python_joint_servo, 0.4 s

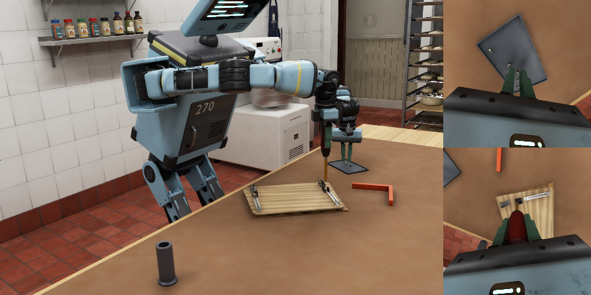R joints 121 -4 -103 63 102 -81 21, 542 64 948, 0 1 -100, 69 -72 -1, 30. L joints 79 61 -71 99 72 -81 145, 475 369 794, 0 0 -100, -95 -30 0, 12. Torso joints 428. Base. Camera 1174 -1157 1352, -64 71 -29, 75 65 -6
right.servo_j([2.115, -0.061, -1.794, 1.106, 1.785, -1.409, 0.369])
right.gripper.move(0.030)
left.servo_j([1.378, 1.058, -1.237, 1.727, 1.248, -1.407, 2.525])
left.gripper.move(0.012)
torso.move(0.428)
base.move(0.000, 0.000, 0.000)

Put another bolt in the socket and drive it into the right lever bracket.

right.servo_j([2.116, -0.061, -1.793, 1.107, 1.786, -1.410, 0.370])
right.gripper.move(0.000)
left.servo_j([1.355, 1.048, -1.243, 1.718, 1.230, -1.384, 2.530])
left.gripper.move(0.015)
